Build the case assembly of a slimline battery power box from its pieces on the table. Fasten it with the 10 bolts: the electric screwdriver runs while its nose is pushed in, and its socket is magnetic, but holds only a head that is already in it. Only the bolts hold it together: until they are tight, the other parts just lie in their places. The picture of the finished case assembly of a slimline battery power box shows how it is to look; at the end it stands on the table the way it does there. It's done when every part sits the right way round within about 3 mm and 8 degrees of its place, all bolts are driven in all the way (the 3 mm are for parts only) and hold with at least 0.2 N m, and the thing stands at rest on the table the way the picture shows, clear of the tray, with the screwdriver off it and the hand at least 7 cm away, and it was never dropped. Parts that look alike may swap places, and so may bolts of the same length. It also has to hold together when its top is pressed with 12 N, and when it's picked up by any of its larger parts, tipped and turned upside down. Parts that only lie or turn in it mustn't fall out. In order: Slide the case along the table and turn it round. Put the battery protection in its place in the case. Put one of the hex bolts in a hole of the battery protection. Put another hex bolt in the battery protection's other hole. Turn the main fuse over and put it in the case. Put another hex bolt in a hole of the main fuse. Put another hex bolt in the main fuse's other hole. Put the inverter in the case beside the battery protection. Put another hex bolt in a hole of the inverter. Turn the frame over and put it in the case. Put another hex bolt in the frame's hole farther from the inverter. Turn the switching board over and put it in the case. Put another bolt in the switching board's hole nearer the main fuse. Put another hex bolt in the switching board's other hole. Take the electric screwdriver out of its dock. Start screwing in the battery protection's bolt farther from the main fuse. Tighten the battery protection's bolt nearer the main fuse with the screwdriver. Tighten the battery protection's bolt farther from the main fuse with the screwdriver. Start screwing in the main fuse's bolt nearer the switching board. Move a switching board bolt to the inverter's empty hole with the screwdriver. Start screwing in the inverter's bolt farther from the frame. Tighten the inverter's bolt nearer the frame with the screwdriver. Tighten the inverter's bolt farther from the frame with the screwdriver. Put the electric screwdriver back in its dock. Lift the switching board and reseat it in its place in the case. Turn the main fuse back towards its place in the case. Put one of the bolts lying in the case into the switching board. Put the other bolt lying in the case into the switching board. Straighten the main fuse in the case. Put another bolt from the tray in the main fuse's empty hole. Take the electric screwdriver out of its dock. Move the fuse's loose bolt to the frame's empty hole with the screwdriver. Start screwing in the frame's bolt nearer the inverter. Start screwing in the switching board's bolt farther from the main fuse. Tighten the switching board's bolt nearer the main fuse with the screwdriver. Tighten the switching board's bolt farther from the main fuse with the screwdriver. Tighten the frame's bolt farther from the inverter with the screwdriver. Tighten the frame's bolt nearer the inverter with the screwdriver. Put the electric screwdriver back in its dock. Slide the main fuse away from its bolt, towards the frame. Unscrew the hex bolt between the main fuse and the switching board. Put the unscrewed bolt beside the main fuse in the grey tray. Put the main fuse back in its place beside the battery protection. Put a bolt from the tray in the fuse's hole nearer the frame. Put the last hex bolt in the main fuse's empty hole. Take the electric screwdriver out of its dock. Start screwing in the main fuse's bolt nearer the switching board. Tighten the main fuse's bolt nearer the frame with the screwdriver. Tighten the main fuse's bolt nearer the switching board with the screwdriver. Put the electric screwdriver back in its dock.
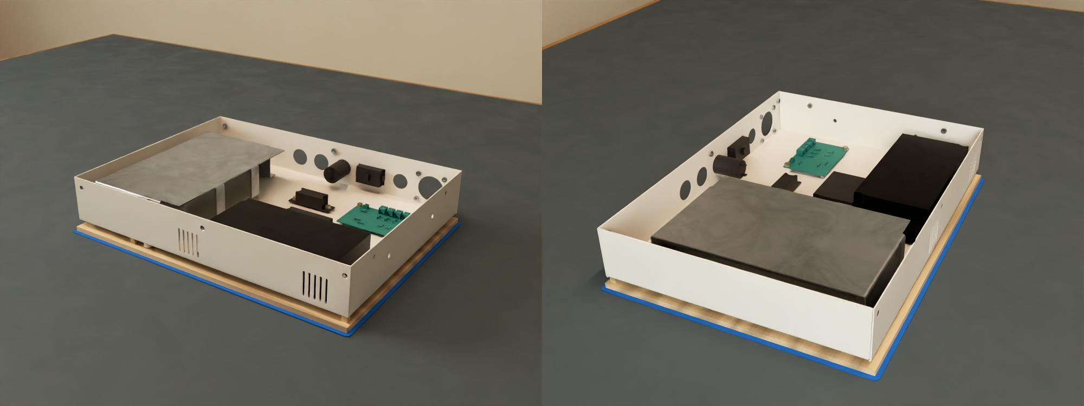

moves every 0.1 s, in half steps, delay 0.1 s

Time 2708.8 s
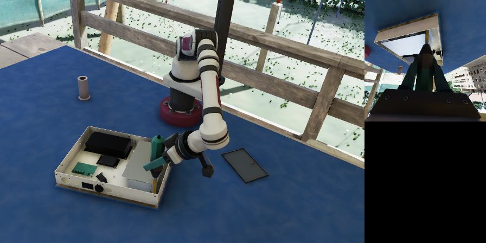C536 R495661420444575535446499416034

hold
hold
hold
hold
hold
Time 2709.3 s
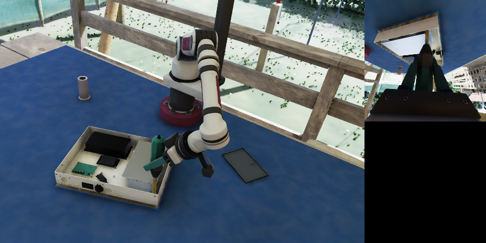C536 R495661421444575535446499416034

hold
hold
hold
hold
hold
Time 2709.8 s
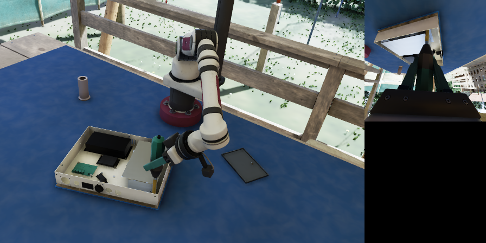C536 R495661421444575535446499416034

hold
hold
hold
R498498503
hold
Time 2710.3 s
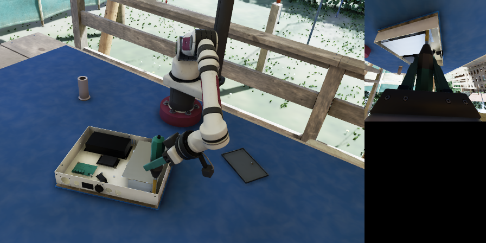C536 R495661421444575535446499416034

hold
hold
hold
hold
hold
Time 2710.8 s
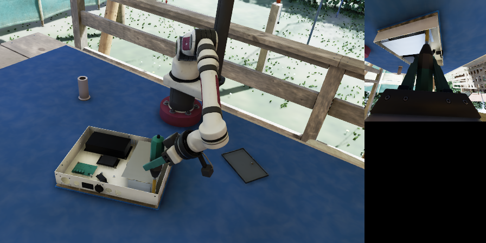C536 R494661421444575535446499416034

hold
hold
hold
hold
hold
